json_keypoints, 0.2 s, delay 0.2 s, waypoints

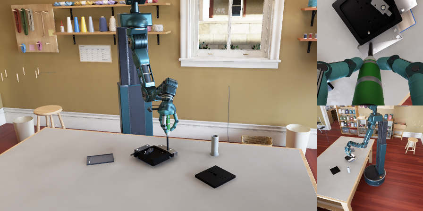R 521 55 933, 2 0 -100, -82 57 -2, 24, tips 0 -21 151, 18 10 151, -17 10 151. Base. Camera 1959 -369 1548, -92 24 -30, 26 96 -3
{"arm": {"points": [518.4, 54.5, 1052.5, 539.0, 41.9, 932.9, 502.6, 67.3, 932.1], "thumb": [0.0, -21.1, 151.0], "index": [17.6, 10.2, 150.8], "middle": [-17.5, 10.1, 150.7]}, "base": [0.0, 0.0, 0.000]}

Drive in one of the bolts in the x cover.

{"arm": {"points": [518.0, 54.2, 1046.2, 533.1, 46.3, 926.5, 508.8, 63.2, 926.0], "thumb": [0.0, 2.6, 138.4], "index": [-3.4, -9.9, 133.9], "middle": [4.6, -11.9, 131.9]}}
